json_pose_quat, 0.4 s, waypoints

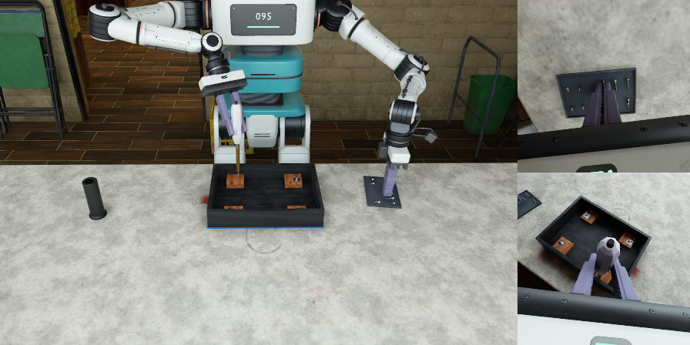R 422 -79 183, 57 29 -77, 45 -89 0, 28. L 493 362 15, 0 0 -100, 100 -7 0, 2. Base. Camera 1538 -31 781, -83 1 -56, 1 100 0
{"right": {"position": [0.422, -0.079, 0.183], "rotation": [0.080, -0.914, -0.217, -0.332], "gripper": 0.028}, "left": {"position": [0.493, 0.362, 0.015], "rotation": [0.002, -0.733, -0.680, 0.000], "gripper": 0.002}, "base": [0.000, 0.000, 0.000]}

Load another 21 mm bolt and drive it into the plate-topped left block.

{"right": {"position": [0.421, -0.079, 0.174], "gripper": 0.000}, "left": {"position": [0.492, 0.358, 0.037], "rotation": [-0.012, -0.705, -0.709, 0.015], "gripper": 0.000}}
